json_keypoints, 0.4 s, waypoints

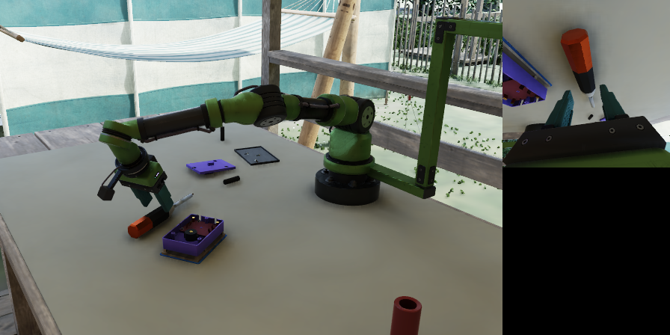R 495 -108 55, -44 -23 -87, 47 -88 0, 50. Camera 923 906 548, -53 -77 -35, -83 56 1
{"arm": {"points": [548.4, -79.8, 159.3, 478.7, -76.6, 55.5, 511.5, -138.7, 55.3]}}

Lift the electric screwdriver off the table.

{"arm": {"points": [547.8, -83.1, 121.1, 478.1, -79.8, 17.4, 510.9, -141.9, 17.1]}}
